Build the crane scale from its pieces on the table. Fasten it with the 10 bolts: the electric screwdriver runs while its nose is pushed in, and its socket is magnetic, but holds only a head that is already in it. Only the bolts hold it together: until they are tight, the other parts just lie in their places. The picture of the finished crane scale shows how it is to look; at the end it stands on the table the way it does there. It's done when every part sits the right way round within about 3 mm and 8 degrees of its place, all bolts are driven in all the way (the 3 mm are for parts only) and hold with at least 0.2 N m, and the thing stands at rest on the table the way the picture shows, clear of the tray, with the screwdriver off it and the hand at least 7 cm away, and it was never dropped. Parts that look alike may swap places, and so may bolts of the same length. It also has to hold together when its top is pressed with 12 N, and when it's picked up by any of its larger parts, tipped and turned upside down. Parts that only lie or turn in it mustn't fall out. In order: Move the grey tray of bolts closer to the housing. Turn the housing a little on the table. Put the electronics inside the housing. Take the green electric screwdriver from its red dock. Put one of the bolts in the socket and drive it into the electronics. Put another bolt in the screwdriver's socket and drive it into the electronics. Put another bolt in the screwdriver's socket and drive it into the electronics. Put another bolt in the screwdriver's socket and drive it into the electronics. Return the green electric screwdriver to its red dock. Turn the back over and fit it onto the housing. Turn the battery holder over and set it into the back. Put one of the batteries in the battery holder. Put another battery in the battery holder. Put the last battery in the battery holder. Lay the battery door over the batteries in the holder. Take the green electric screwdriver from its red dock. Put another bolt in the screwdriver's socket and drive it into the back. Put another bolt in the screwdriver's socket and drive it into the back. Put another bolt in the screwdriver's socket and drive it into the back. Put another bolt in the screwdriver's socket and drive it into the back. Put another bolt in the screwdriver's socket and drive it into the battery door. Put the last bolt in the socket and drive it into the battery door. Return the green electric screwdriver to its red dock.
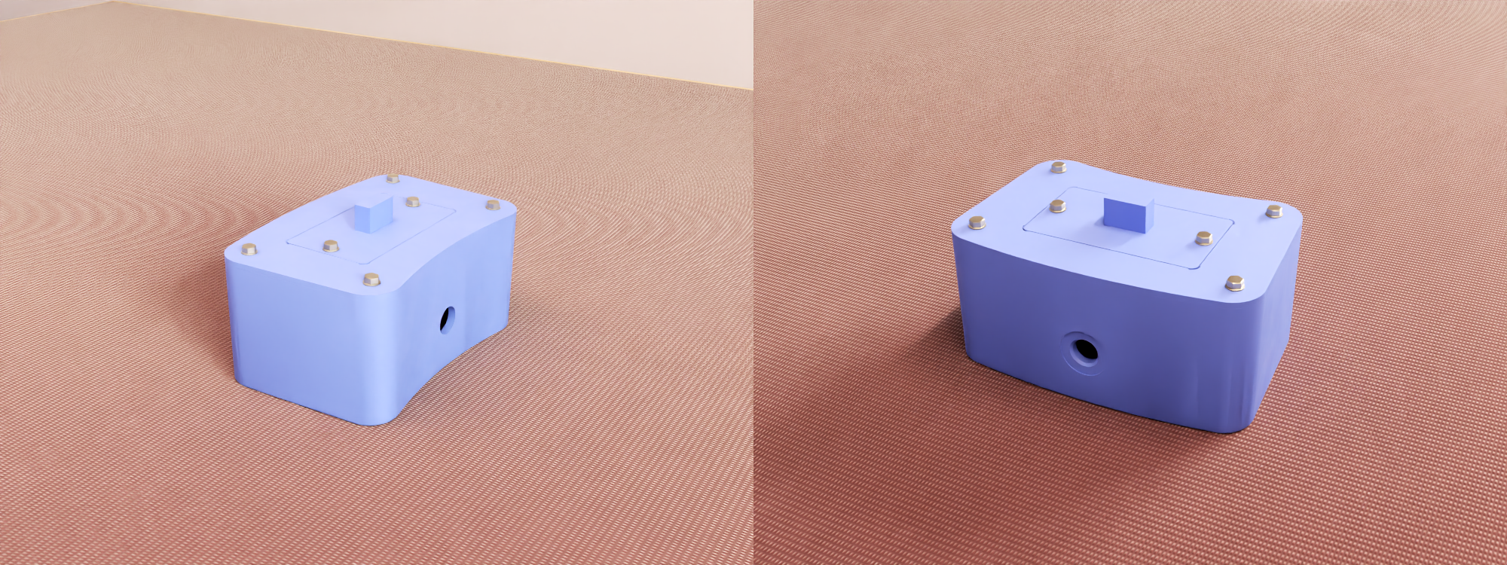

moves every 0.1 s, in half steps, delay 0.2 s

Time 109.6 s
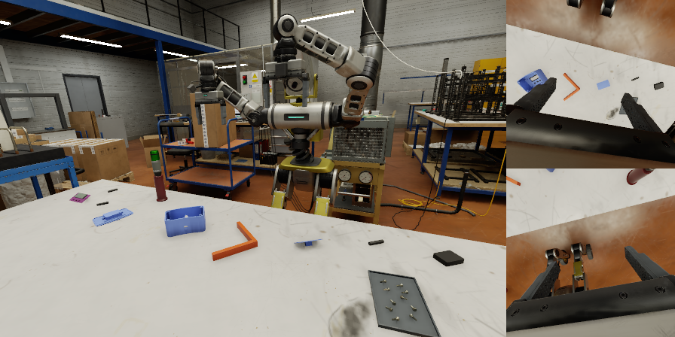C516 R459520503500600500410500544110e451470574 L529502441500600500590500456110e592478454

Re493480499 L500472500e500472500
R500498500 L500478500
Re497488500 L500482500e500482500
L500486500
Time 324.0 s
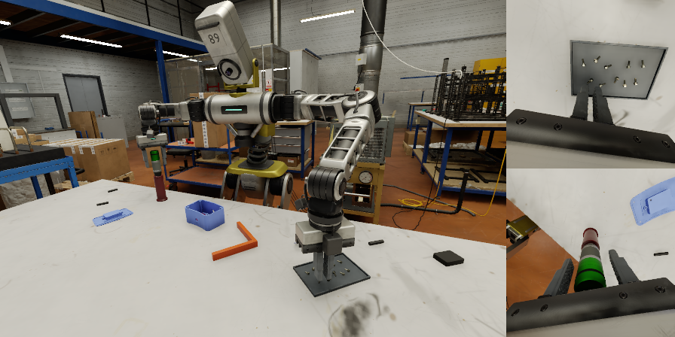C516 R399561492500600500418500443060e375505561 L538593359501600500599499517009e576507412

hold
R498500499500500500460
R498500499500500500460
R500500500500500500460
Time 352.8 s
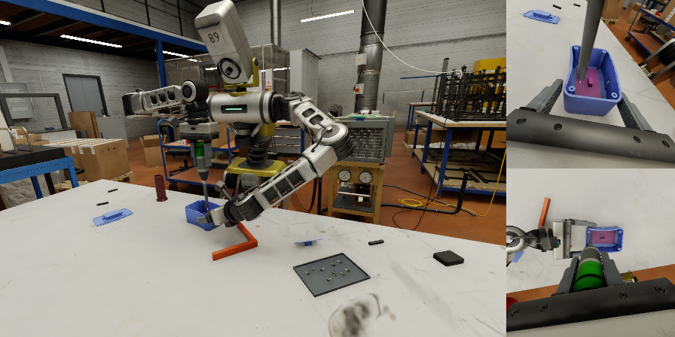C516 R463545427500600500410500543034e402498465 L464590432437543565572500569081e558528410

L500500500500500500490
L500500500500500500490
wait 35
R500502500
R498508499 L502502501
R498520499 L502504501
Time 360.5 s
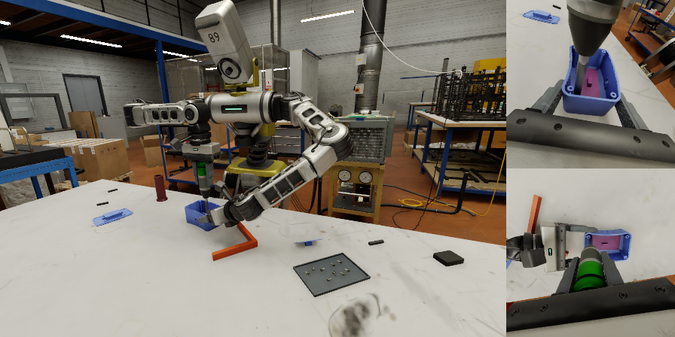C516 R463560427500600500410500543034e402506465 L464590432437543565572500569081e558528410

hold
hold
hold
hold
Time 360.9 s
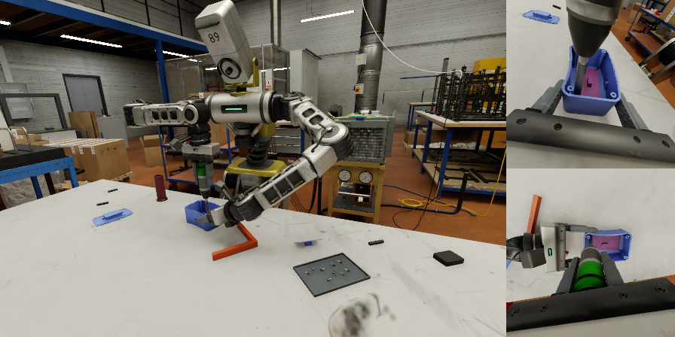C516 R463560427500600500410500543034e402506465 L464590432437543565572500569081e558528410

R500508500
hold
hold
hold
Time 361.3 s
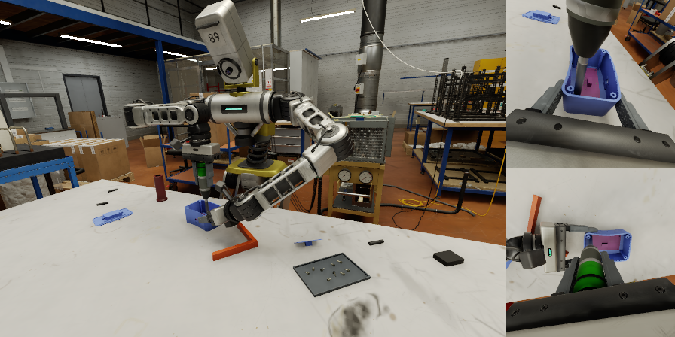C516 R463560427500600500410500543034e402506465 L464590432437543565572500569081e558528410

hold
R498508499
hold
hold
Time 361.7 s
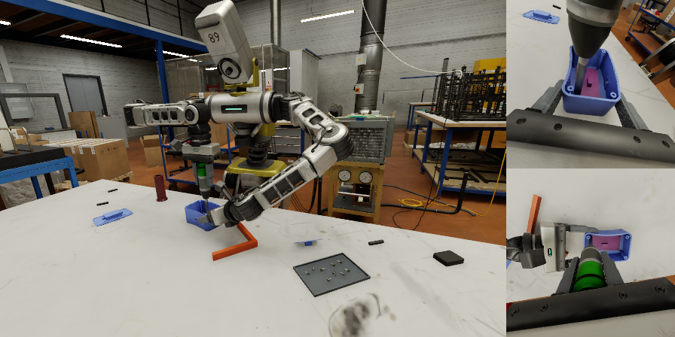C516 R463560427500600500410500543034e402506465 L464590432437543565572500569081e558528410

hold
R500508500
hold
hold
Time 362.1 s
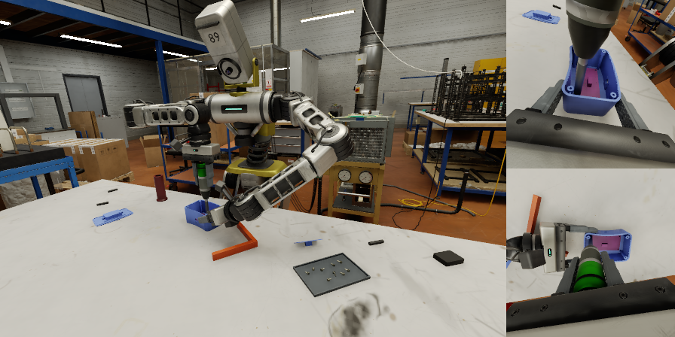C516 R463560427500600500410500543034e402506465 L464590432437543565572500569081e558528410

hold
R498508499
hold
hold
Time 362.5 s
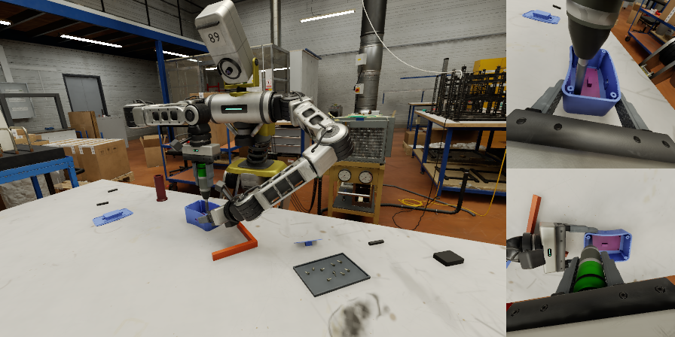C516 R463561427500600500410500543034e402506465 L464590432437543565572500569081e558528410

hold
hold
R500508500
hold
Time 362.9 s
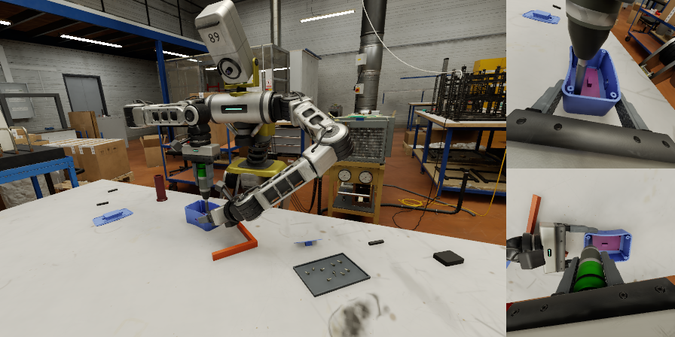C516 R463561427500600500410500543034e402506465 L464590432437543565572500569081e558528410

hold
hold
R498508499
hold
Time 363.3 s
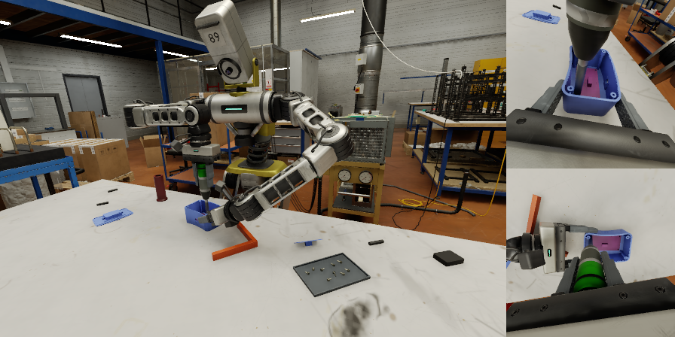C516 R463561427500600500410500543034e402506465 L464590432437542565572500569081e558528410

hold
R500508500
hold
hold
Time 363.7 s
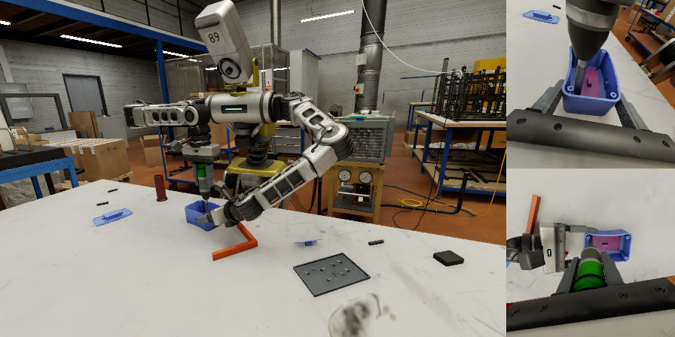C516 R463561427500600500410500543034e402506465 L464590432437542565572500569081e558528410

hold
Re499516502
hold
hold
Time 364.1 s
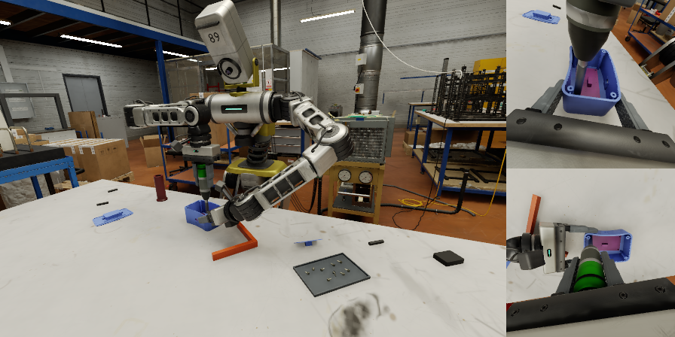C516 R463561427500600500410500543034e402507465 L464590432437542565572500569081e558528410

hold
hold
hold
hold
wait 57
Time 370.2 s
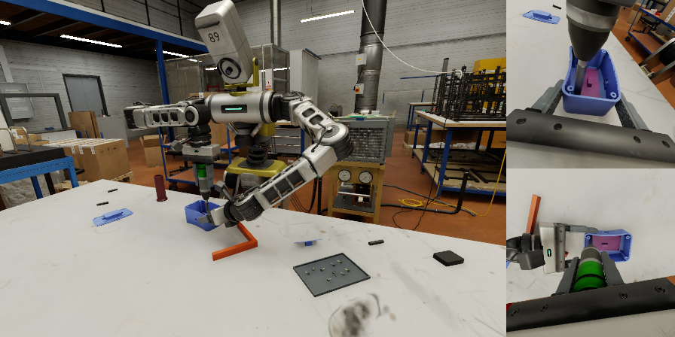C516 R463561427500600500410500543034e402508465 L464590432437542565572500569081e558528410

hold
hold
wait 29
R498500499
R497488500
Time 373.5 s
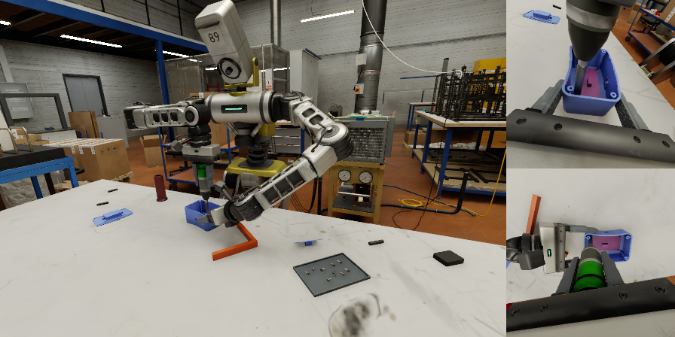C516 R463561427500600500410500543034e402508465 L464590432437542565572500569081e558528410

R497470500
R500448500
R503434500
R501432498 L500506503500500500519
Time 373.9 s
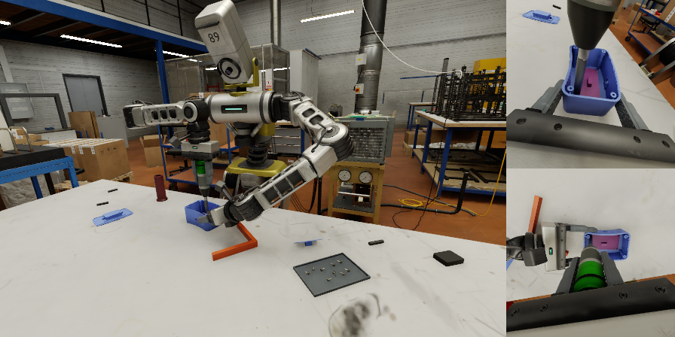C516 R462555427500600500410500543034e401505465 L464590432437542565572500569081e558528410

R500438497
R500446500
R500464500 L503498497
R500480500 L505496494
